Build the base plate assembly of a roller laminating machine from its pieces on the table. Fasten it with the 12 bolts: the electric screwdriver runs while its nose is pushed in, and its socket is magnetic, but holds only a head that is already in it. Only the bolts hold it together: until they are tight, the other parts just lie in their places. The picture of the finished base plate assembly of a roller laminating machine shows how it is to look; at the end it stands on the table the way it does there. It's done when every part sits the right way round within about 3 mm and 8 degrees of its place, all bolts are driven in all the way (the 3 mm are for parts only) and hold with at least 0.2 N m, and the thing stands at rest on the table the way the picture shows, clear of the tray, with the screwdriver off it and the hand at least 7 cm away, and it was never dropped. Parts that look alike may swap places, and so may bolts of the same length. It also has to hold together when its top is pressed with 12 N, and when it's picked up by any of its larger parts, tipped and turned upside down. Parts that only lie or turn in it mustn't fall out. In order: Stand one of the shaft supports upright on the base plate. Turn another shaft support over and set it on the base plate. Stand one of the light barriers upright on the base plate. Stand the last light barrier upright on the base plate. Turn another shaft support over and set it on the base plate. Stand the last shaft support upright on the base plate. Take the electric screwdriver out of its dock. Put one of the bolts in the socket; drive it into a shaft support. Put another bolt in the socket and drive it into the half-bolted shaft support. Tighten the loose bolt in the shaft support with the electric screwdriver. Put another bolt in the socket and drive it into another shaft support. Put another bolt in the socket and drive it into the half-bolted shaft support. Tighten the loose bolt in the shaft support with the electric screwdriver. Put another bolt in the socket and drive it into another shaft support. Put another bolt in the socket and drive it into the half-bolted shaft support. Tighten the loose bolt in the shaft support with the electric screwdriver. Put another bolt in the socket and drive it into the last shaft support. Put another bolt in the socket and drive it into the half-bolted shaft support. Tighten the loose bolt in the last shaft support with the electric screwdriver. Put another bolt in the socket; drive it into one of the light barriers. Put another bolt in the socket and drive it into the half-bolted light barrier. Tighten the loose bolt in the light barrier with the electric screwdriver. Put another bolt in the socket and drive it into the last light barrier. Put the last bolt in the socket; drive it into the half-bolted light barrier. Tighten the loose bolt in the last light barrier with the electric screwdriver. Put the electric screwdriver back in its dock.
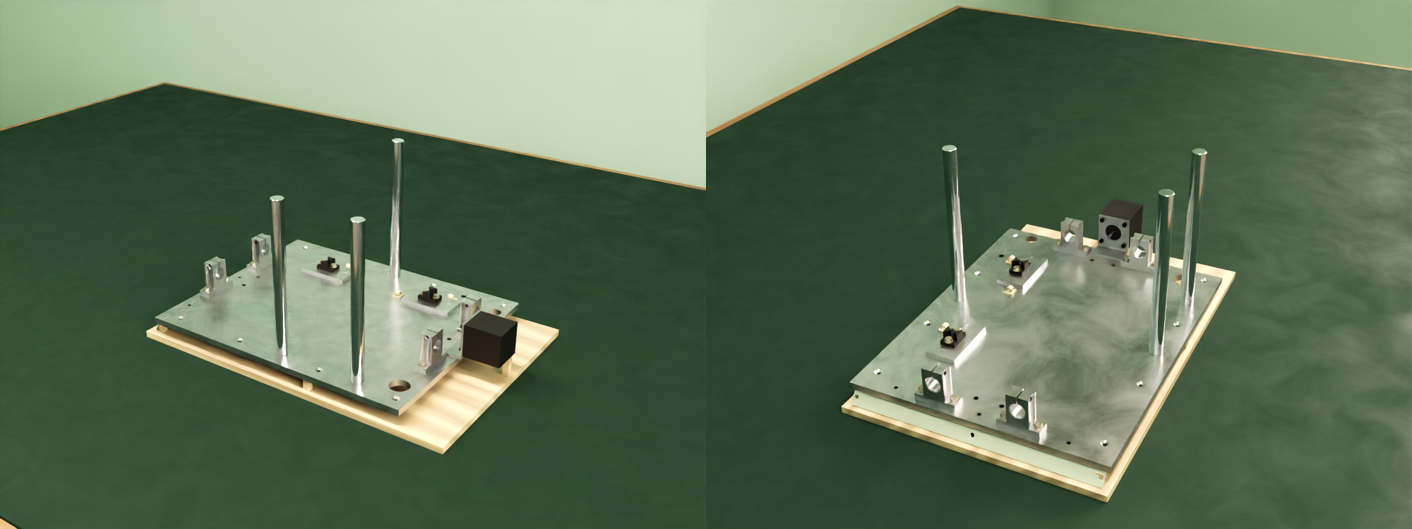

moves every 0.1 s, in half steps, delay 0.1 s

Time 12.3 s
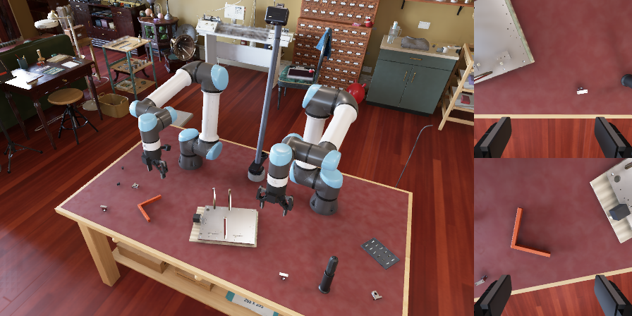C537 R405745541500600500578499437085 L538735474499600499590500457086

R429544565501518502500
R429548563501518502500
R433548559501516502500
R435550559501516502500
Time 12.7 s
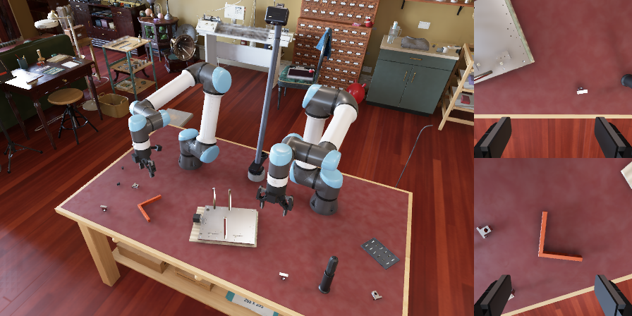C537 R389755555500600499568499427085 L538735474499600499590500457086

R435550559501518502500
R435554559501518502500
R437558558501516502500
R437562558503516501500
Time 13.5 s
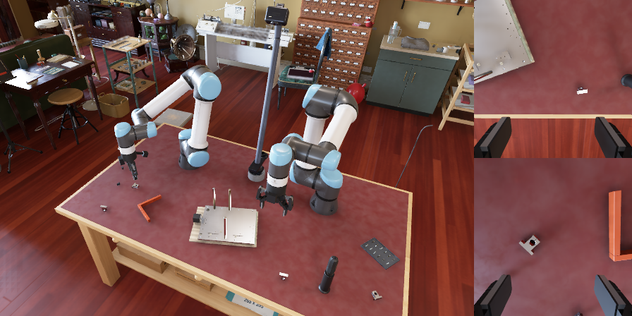C537 R362782581501600500547499411085 L538735474499600499590500457086

R464550534501510502500
R475534523501508502500
R484520513501506502500
R491508506
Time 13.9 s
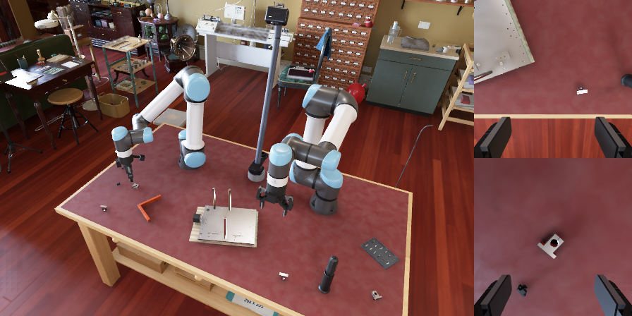C537 R355791587500600500540500408085 L538735474499600499590500457086

R498504501
hold
hold
hold
hold
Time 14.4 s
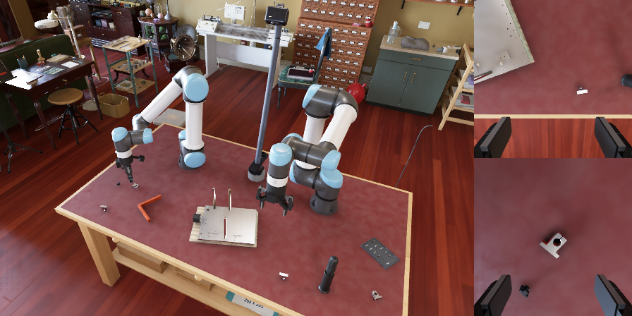C537 R354792588500600500539500408085 L538735474499600499590500457086

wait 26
R500500500501496502500
R502500499503490503493
R506500500506478504500
R508502499509466505493
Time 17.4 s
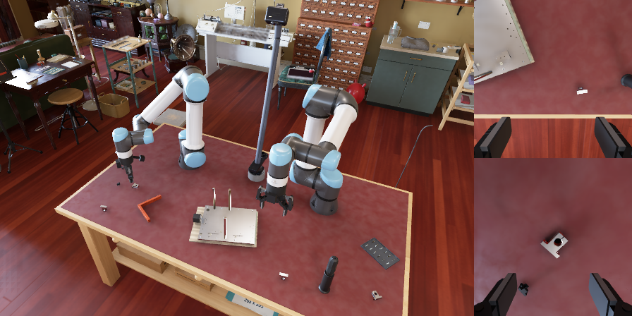C537 R354792588498600502544502410079 L538735474499600499590500457086

R511502500512454508500
R514504498515442511492
R516504498518438512500
R516502496520438511492
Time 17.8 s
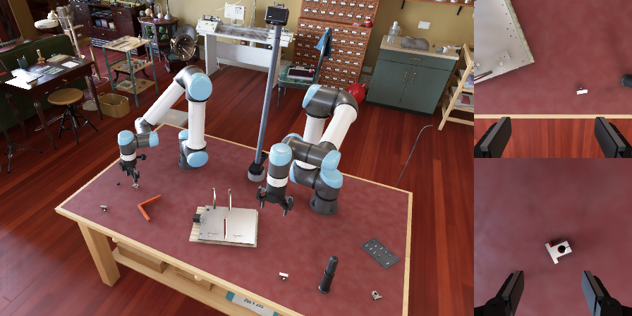C537 R357793587489599509574514434062 L538735474499600499590500457086

R516504498521436509500
R514504498523436508492
R514504498523440510500
R514504497525438509492
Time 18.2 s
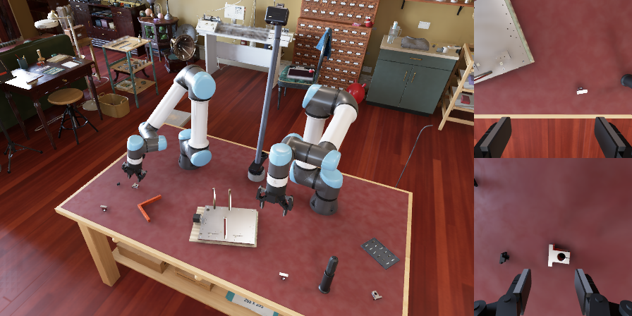C537 R360793587476595517594528480047 L538735474499600499590500457086

R514506498527438508500
R514504498529440508495
R514504497529442508500
R514506497531440507500
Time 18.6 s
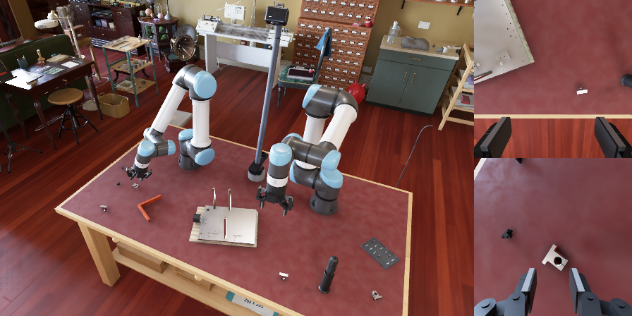C537 R363794586460589522589532531036 L538735474499600499590500457086

R513508499533442508500
R513508499535444507500
R512508497535446507500
R512508497538448508500
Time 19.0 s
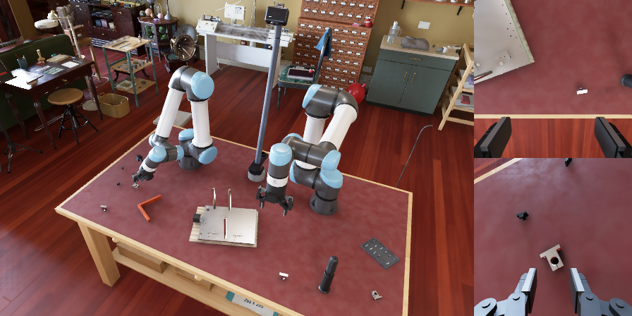C537 R366795585446581523565522573036 L538735474499600499590500457086

R508512499535452507500
R501516502528462506500
R494518502519474505500
R490518502512486504500
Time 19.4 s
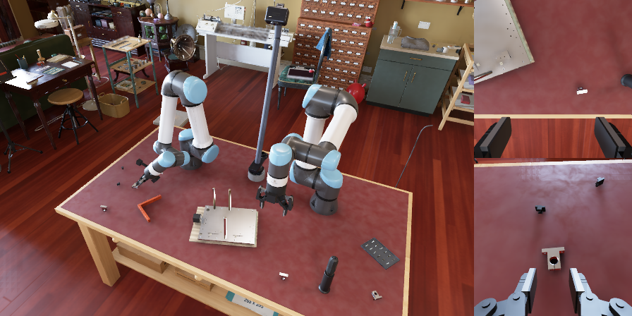C537 R368798585435572522536504593036 L538735474499600499590500457086

R488514503505494502500
R491510504503498501500
R494506502
hold
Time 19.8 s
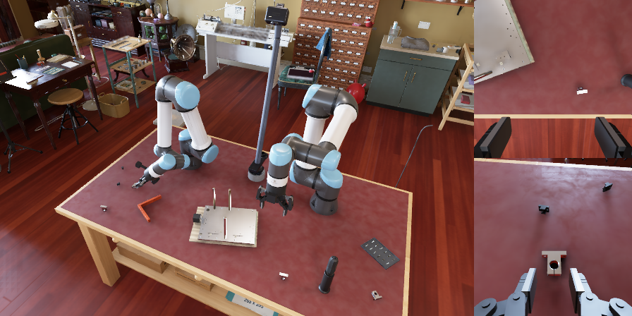C537 R366801586433571522532500595036 L538735474499600499590500457086

hold
hold
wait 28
R499502503
R497504503
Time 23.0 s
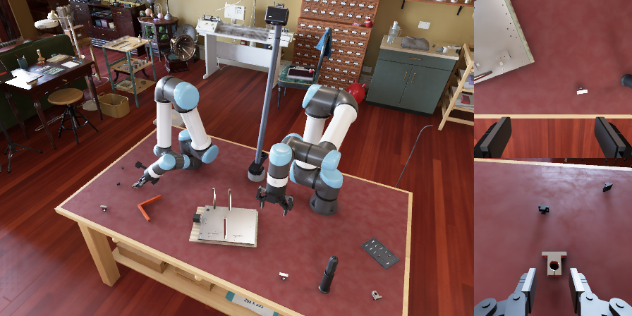C537 R366801586433571522532501595036 L538735474499600499590500457086

R493506505
R489512504501498502500
R485516506
R483518507
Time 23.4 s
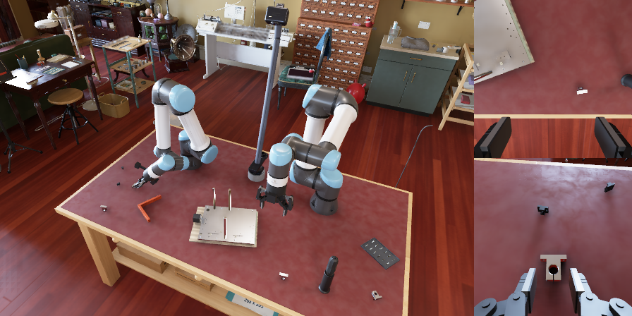C537 R364803587432570522531500595036 L538735474499600499590500457086

R483516507
R489512504
R494508502498500501481
hold
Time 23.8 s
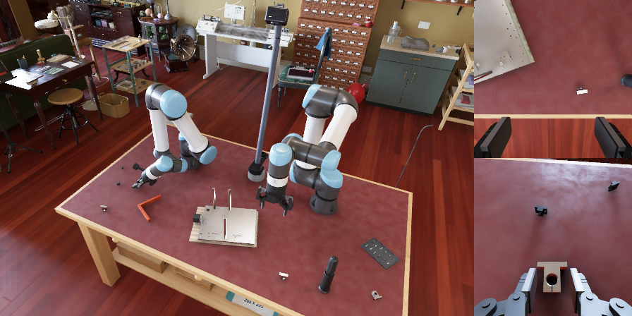C537 R361806588432570522531501595036 L538735474499600499590500457086

hold
R500500500
hold
hold
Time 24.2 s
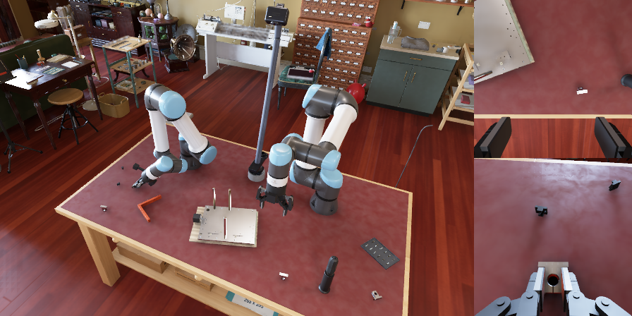C537 R361806588432570521531501595018 L538735474499600499590500457086

R500502500502500499491
R500502500502500499491
R500502500500500500491
hold
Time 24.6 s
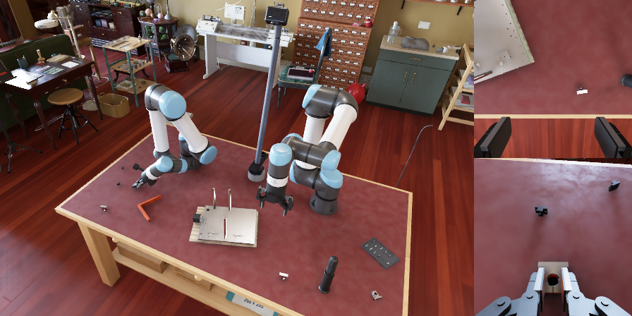C537 R361806588432570522531501595017 L538735474499600499590500457086

hold
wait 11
R500500500
R500496500
R498488501501500497500
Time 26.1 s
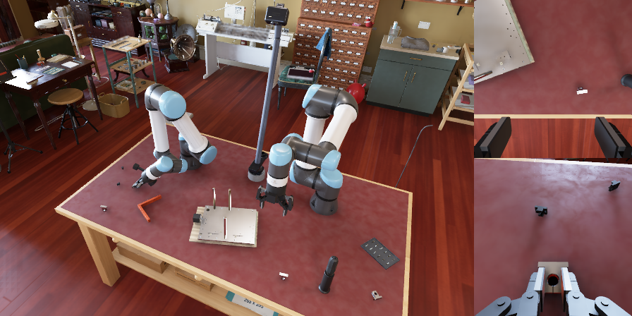C537 R361806588432570522531501595017 L538735474499600499590500457086

R498482501501500493500
R498480501504498483500
R496482501507498469500
R495486504508498449500
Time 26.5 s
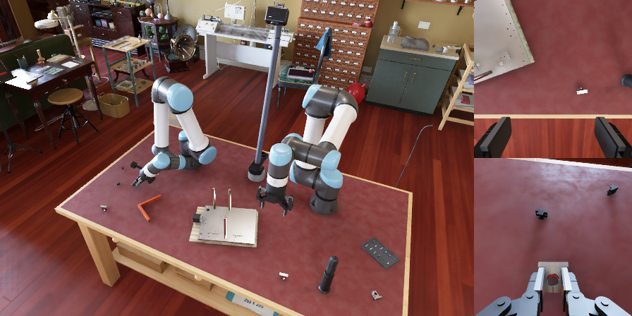C537 R360803588438575523530496595017 L538735474499600499590500457086

R495492504507498432500
R495494504501498422500
R496494506493500419500
R496494506486506417500
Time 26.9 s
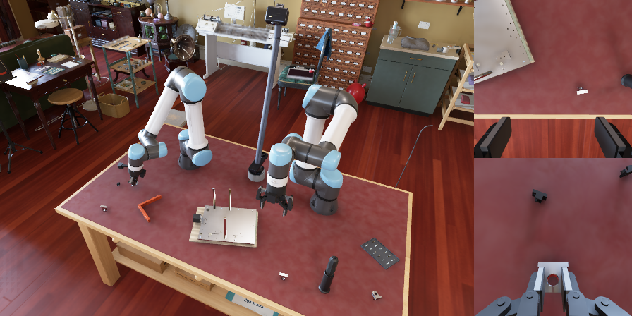C537 R358801589481595525522479595017 L538735474499600499590500457086

R495496504479510420500
R494496502469516424500
R492498501463522429500
R491502499465522439500
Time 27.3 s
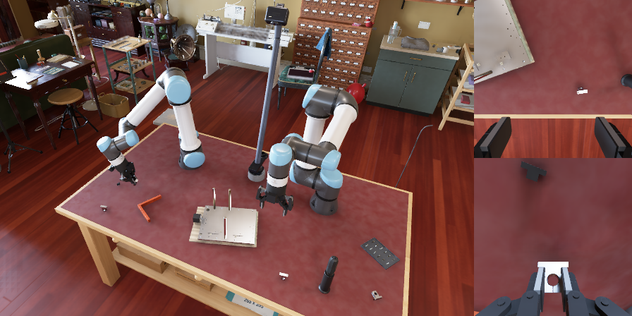C537 R357800590538592505519486597017 L538735474499600499590500457086

R492508501470520452500
R494514500475518465500
R497518499483512479500
R500518500492506490500
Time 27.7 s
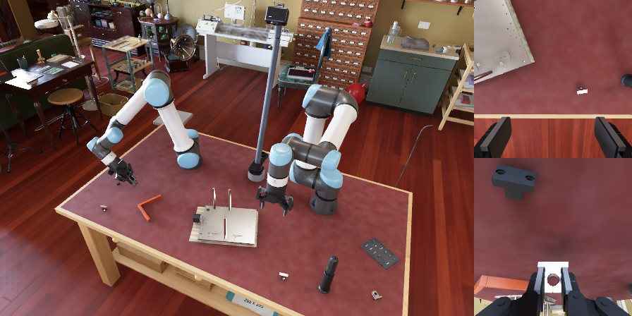C537 R356802590564574480530499595017 L538735474499600499590500457086

R498514501
R500508500
R501504502
hold
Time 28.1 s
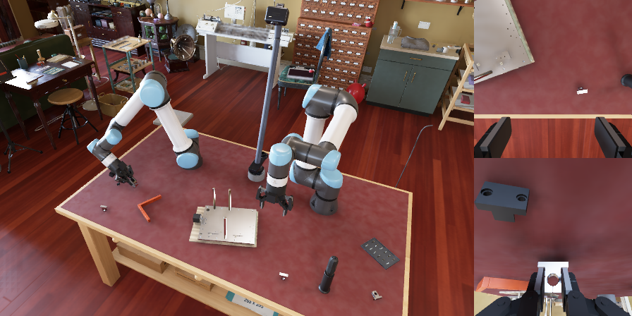C537 R356804590566572478532500595017 L538735474499600499590500457086

hold
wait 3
R500504500
R500508500
R500508500
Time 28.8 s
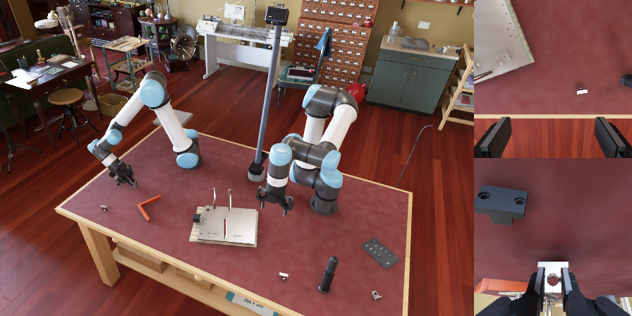C537 R355805590566572478532500595017 L538735474499600499590500457086

R500508500
hold
hold
R502508499501500502500
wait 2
R502508499501500502515
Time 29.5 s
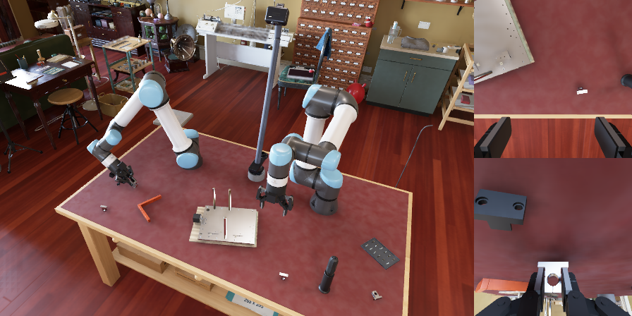C537 R355805590566571477532500595017 L538735474499600499590500457086

hold
hold
hold
hold
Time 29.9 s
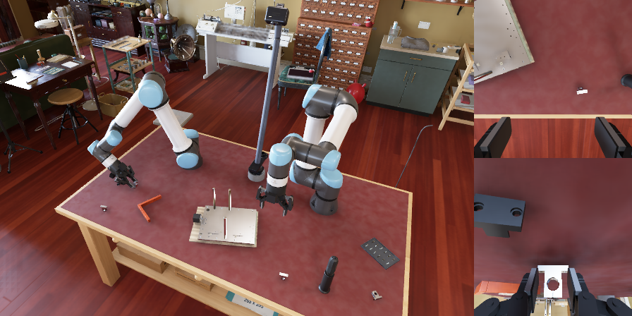C537 R356806590566572478532500595032 L538735474499600499590500457086

hold
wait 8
R498496501
R498492501
R496486501
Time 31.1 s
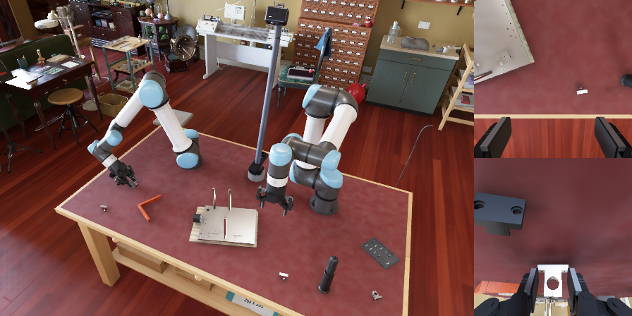C537 R355805590566572478532500595032 L538735474499600499590500457086

R494480500
R490472502
R491464504502500499500
R491464504507504501500
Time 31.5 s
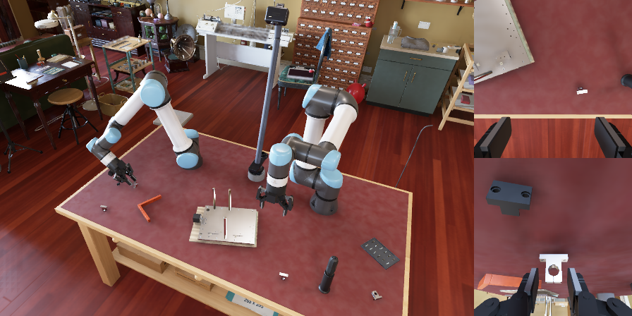C537 R354801591566572478532500595032 L538735474499600499590500457086

R492468501512510504503
R498476501522520506500
R502484499532528509500
R504490499539536512495
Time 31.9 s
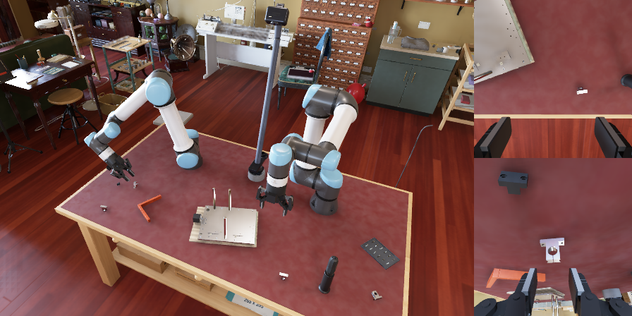C537 R353794591562576480540492591035 L538735474499600499590500457086

R507494497543542515500
R509496496542548520500
R510496498539550521500
R510496498534552521500
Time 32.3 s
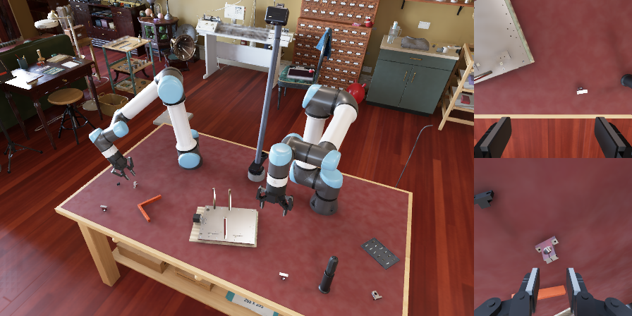C537 R354792591547587488568473568030 L538735474499600499590500457086

R509498496531554522500
R509498496528556526500
R510496498525558524503
R509498496519560527500
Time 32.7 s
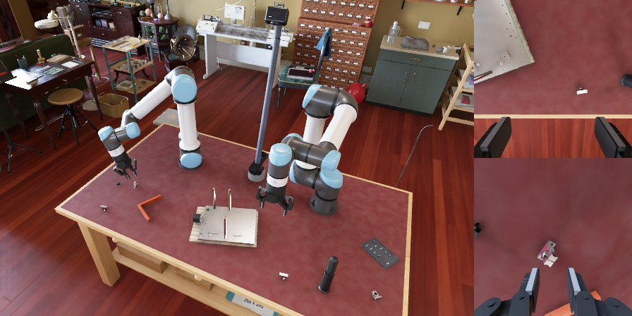C537 R356792590528596494593475527030 L538735474499600499590500457086

R507500497515558526500
R507504497512552523496
R507512497507542519500
R506518498503530514500
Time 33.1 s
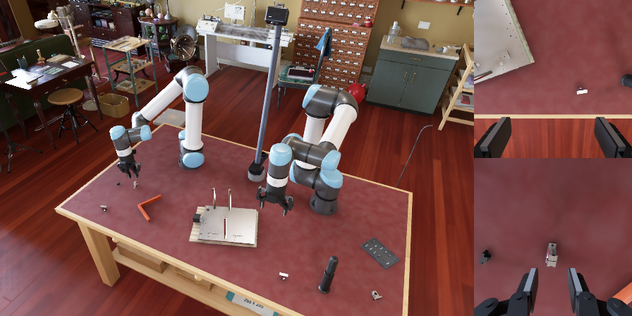C537 R358792589508600499598492483030 L538735474499600499590500457086

R504520499501516508500
R502518499500508504500
R500514500501502502500
hold
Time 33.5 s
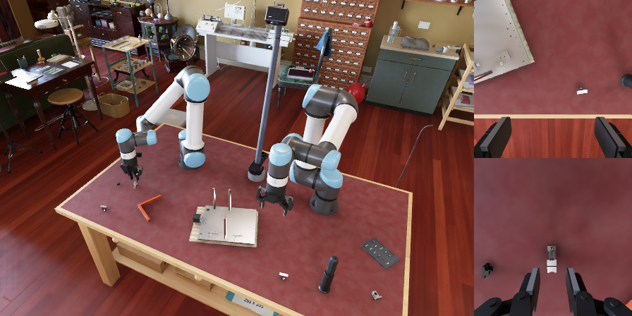C537 R359796589500600499595500468029 L538735474499600499590500457086

R500502500
hold
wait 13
R500504500500498500500
R499510503
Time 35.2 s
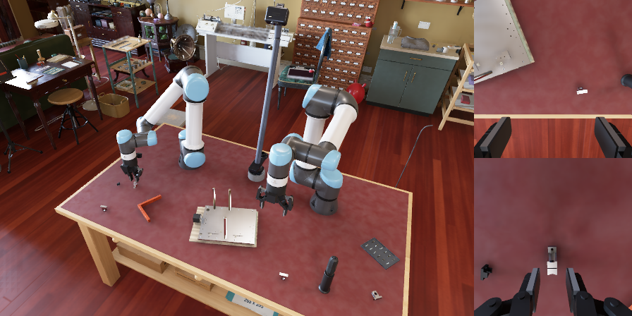C537 R359797589500600500595500468029 L538735474499600499590500457086

R499516503500496500500
R501522502
R501524502
R501524502
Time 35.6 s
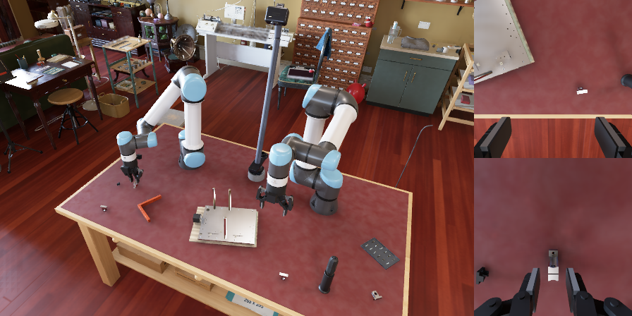C537 R358800589500600500595500470029 L538735474499600499590500457086

R500518500501500502500
R500510500501500502482
R500504500
hold
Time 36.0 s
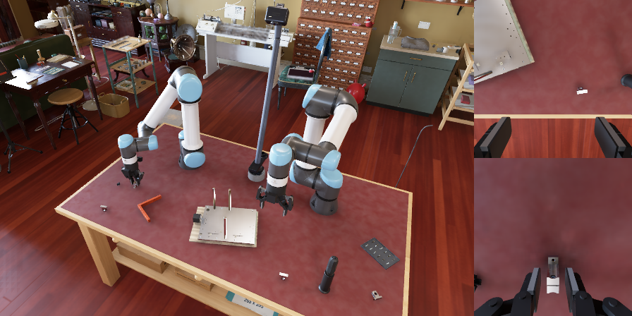C537 R358804590500600500595501470015 L538735474499600499590500457086

hold
R500502500500500500494
R500502500500500500494
R500502500500500500494
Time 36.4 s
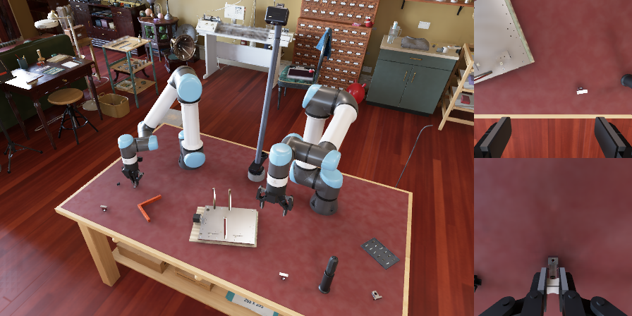C537 R358804590499600500595501470011 L538735474499600499590500457086

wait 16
R500498500
R500494500
R502484499
R506474498
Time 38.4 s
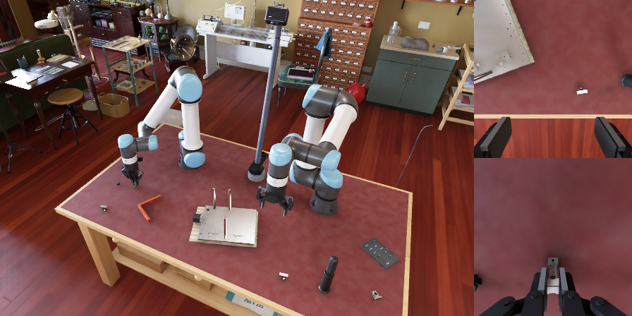C537 R358803590499600500595501470011 L538735474499600499590500457086

R513464490
R527458482499498498500
R543452474
R558452468500496500500
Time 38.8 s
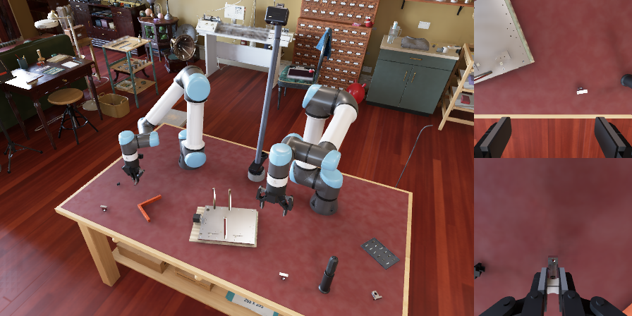C537 R362796588499600500596501471011 L538735474499600499590500457086

R570452461
R578458458499496498500
R582458456499496496500
R583458454499496498500
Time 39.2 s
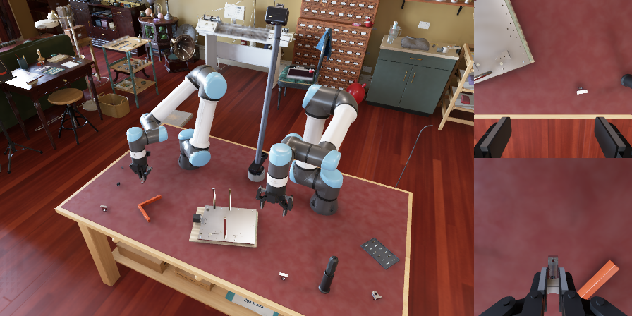C537 R376786579498600500596502473011 L538735474499600499590500457086

R581462454501496497500
R581466454500496496500
R583464454499496496500
R585464455499496498500
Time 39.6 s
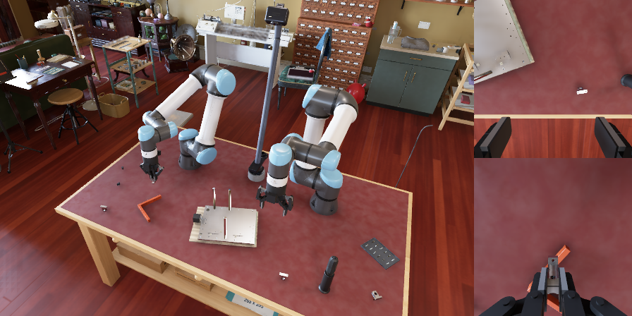C537 R394777570499600500597501476011 L538735474499600499590500457086

R587468454499496498500
R585472453499496496500
R586472452499496496500
R586474452499496498500
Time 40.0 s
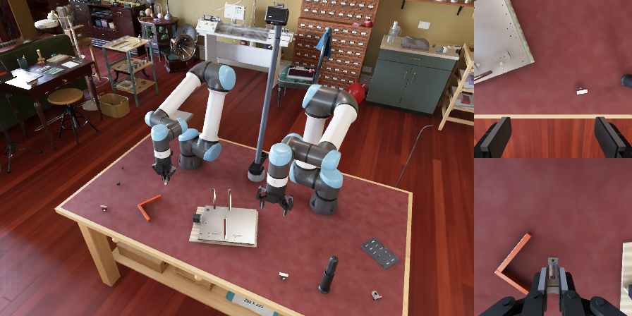C537 R413770559499600500598501479011 L538735474499600499590500457086

R586476452499496498500
R586476450499496498500
R586478452499496496500
R586480452499496496500
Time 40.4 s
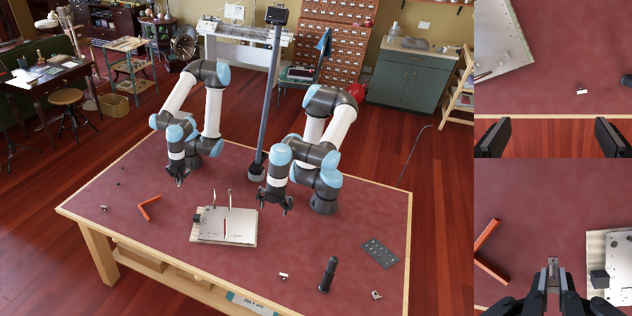C537 R432764549498600500598502481011 L538735474499600499590500457086

R586482452499496498500
R588482451499494498500
R588484451
R590484451499496498500
